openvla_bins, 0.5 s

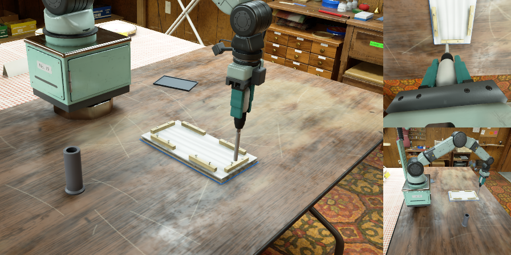R 121 -44 1108, -5 89 46, 56 -36 75, 35. Camera 655, 5 -89 -46

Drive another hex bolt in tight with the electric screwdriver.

123 130 134 128 128 128 67
